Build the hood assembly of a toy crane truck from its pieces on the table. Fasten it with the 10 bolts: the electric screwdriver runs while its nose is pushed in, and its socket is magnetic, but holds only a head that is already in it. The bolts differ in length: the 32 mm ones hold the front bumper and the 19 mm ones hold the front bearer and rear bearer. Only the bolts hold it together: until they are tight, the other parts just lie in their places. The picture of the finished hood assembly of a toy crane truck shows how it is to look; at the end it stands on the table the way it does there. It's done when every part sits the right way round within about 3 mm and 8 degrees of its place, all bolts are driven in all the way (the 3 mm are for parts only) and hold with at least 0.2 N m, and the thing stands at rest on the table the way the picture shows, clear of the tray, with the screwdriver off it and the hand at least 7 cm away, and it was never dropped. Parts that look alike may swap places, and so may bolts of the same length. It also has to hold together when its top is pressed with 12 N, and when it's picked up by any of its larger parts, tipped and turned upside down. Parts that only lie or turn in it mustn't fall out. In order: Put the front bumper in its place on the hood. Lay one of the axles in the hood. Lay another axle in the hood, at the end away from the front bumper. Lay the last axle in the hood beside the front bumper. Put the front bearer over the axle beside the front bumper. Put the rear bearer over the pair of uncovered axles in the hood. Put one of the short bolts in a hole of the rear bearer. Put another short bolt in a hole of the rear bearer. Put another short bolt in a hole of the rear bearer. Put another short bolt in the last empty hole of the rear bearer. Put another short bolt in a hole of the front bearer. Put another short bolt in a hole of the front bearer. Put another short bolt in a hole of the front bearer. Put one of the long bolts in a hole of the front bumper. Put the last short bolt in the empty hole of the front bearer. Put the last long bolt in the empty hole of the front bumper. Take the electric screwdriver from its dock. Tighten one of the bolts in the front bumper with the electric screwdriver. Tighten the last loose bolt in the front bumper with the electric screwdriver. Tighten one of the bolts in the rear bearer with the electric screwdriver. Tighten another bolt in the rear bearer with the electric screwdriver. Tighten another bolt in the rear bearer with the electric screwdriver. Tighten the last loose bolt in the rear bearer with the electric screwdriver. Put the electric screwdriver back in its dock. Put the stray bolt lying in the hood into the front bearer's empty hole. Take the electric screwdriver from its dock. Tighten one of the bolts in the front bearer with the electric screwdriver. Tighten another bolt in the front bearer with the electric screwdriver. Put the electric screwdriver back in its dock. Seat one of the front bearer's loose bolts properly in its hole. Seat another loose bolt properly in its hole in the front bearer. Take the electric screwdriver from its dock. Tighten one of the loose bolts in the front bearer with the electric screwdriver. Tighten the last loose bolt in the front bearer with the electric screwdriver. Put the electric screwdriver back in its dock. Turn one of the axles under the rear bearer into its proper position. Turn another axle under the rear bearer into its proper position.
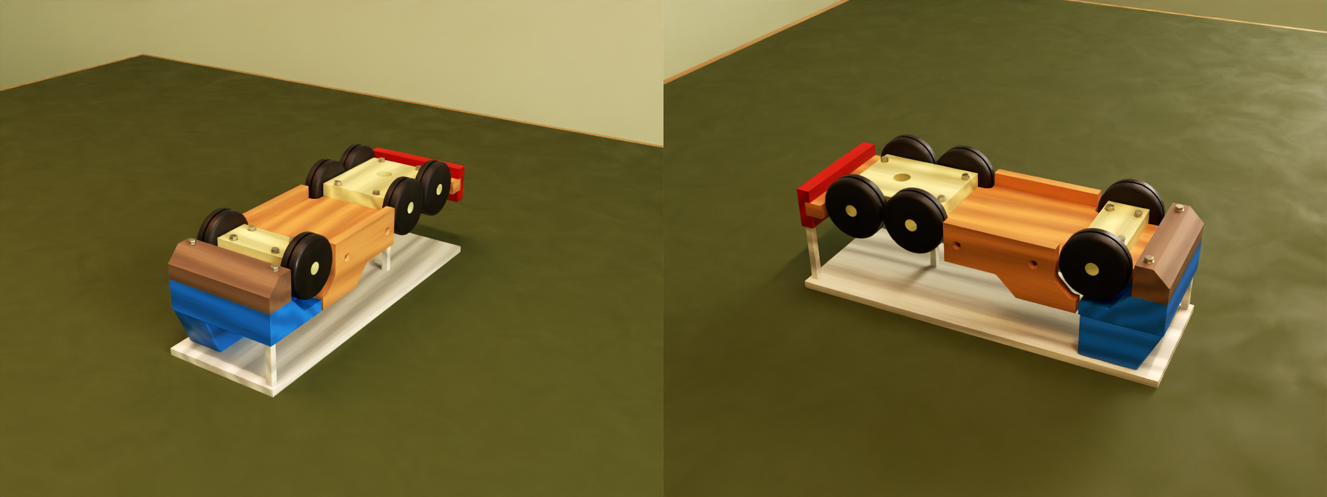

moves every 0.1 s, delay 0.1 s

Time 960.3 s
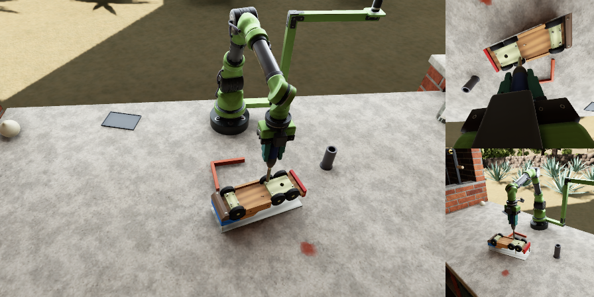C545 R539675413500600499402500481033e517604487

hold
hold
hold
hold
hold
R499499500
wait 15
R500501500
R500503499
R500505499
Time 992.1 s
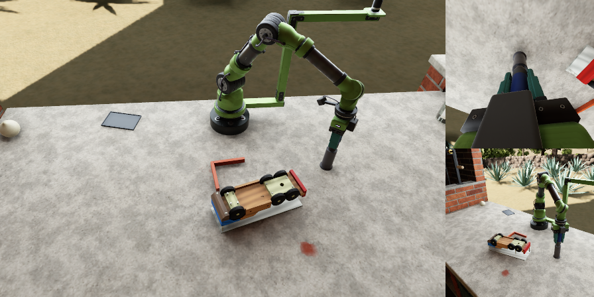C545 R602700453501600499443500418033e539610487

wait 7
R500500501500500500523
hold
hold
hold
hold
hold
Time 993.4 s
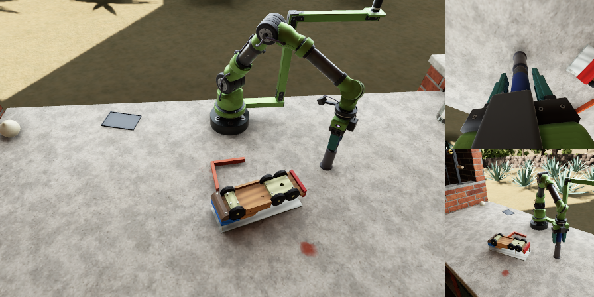C545 R602700453501600499443500418056e539610487

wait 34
R500499500
R500496500
R500491500
R500482500
R500473499
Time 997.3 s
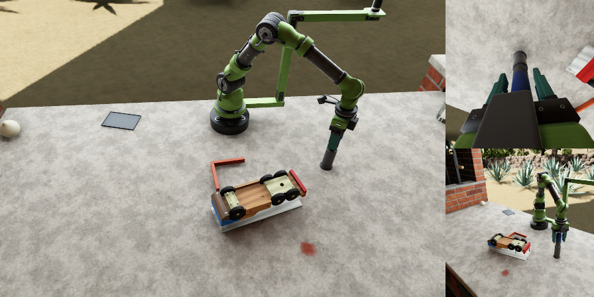C545 R602697454501600499443500418056e538609488

R500465499
R498462499
R493468494501496501500
R486477485500492501460
R475489475500490500460
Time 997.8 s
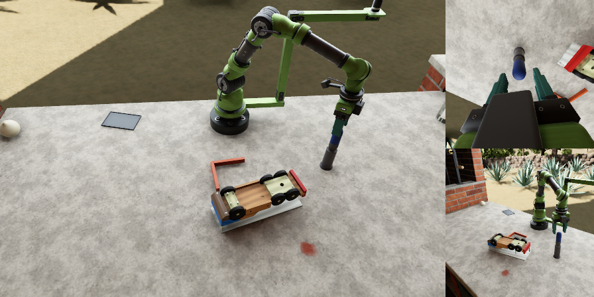C545 R601681452501600499445500417056e534607491

R466497468500489500460
R461503466500489500500
R460505466500489501473
R460506467500490501500
R460507468500490501500
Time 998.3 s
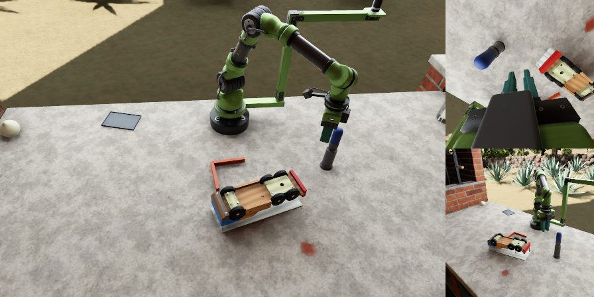C545 R583679436501600500462500407016e527605489

R459508468500490500500
R459509469500490500500
R459511470500490500500
R460513471500490501500
R460515472500491501500
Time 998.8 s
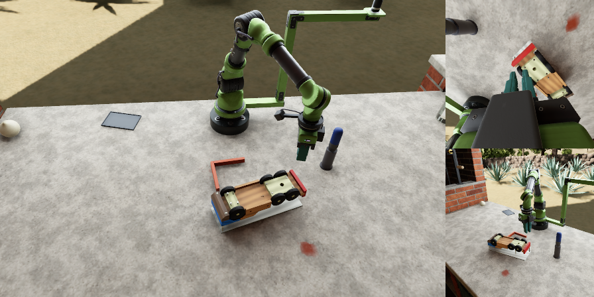C545 R559684418501600500482501402014e520607482

R460519474500491500500
R462523476499490500500
R468527479499490500500
R477528485500492500500
R486526491500495500500
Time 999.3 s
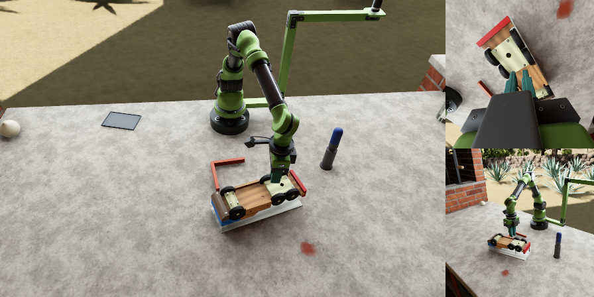C545 R541695406501600500498500400014e515611475

R493520496500497501500
R496513498500498501500
R498506499
hold
hold
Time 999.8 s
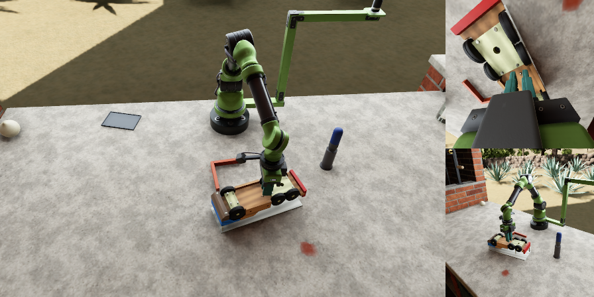C545 R537704403500600501505501400014e514614470

hold
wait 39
R497502500
R493504500500499500500
R492507500
R493509500
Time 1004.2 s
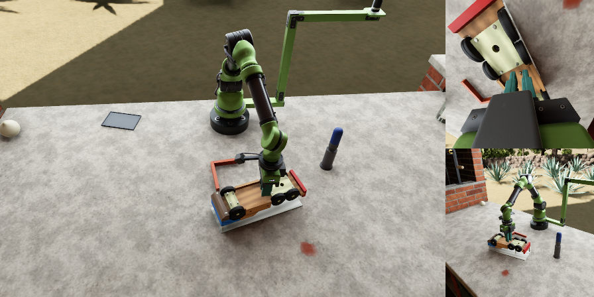C545 R535705403500600500505500400014e513614470

R496510500
R499508500
R500505500
hold
hold
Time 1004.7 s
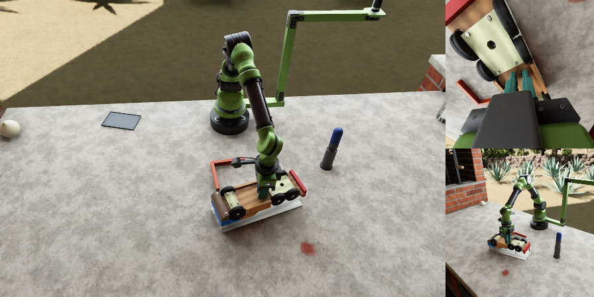C545 R534709403500600501505501400014e513615468

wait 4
R500501500
R500502500
hold
R500501500
R500501500
R500501500
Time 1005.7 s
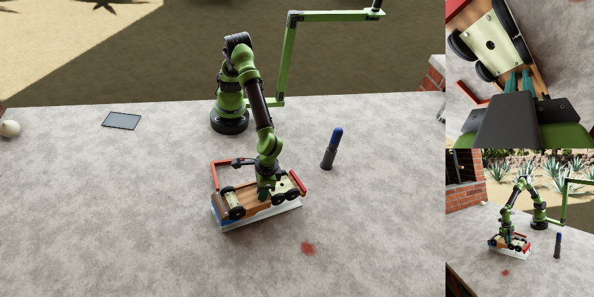C545 R534710403500600501505501400014e513615468

R500501500
R500502500
hold
R500502500
R500500500
hold
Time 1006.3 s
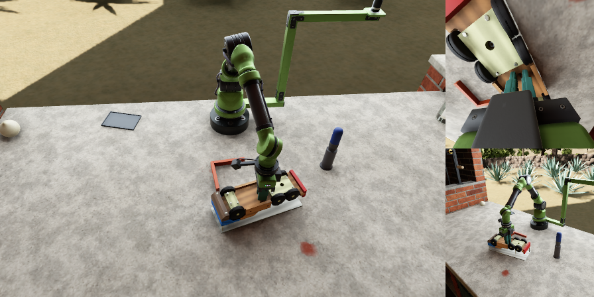C545 R534710403500600500505500400013e513615468

hold
hold
hold
hold
hold
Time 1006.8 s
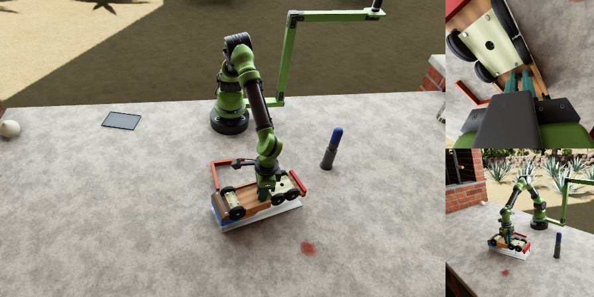C545 R534710403500600501505501400013e513615468

R500500500500500500487
hold
hold
hold
hold
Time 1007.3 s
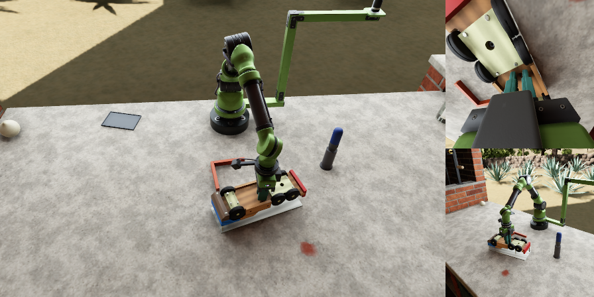C545 R534710403500600501505501400009e513615468

hold
hold
hold
hold
hold
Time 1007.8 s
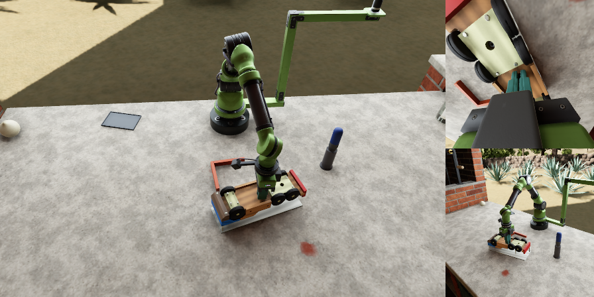C545 R534710403500600501505501400006e513615468

hold
hold
hold
hold
hold
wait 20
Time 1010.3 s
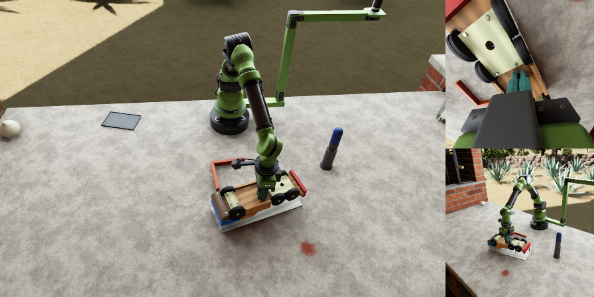C545 R534710403500600501505501400006e513615468

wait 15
R501500500
R501499500
R501498500
R502498500
hold
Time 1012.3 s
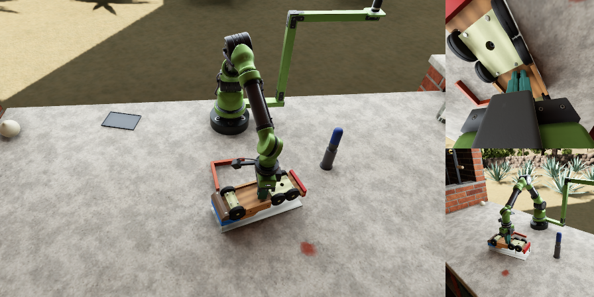C545 R534710403500600501505501400006e513615468

R502499500
hold
R501499500
hold
hold
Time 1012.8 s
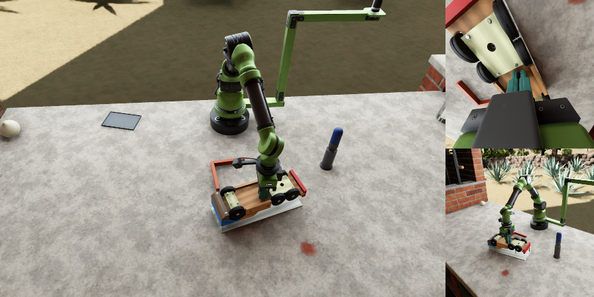C545 R535709403500600501505501400006e513615468

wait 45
R500498500
R500494500
R498488500500501500500
R495482500500503500500
R485479500501505501500
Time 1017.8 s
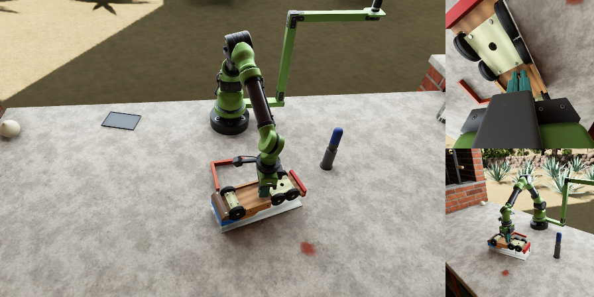C545 R534707403500600501505501400006e513614469

R471479500501508501500
R460482500501510501500
R454485502502510501500
R449489504502509501500
R448491506501509501500
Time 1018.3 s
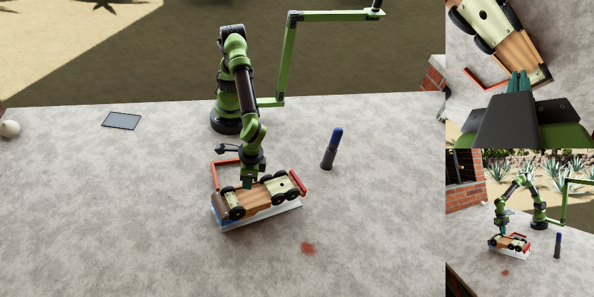C545 R518696404499600502490502401006e508611474

R448494509501509501500
R449495511501508501500
R449496513502508501500
R450496516502508501500
R450496518501508501500
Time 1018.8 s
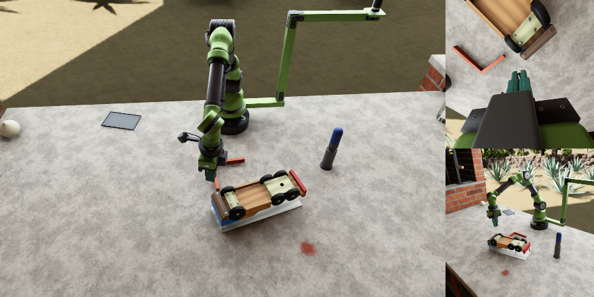C545 R490693409498600505474504403006e501609478

R452497520501508502500
R453499522501508502500
R454500524501507501500
R454501525501507501500
R455501527501508502500
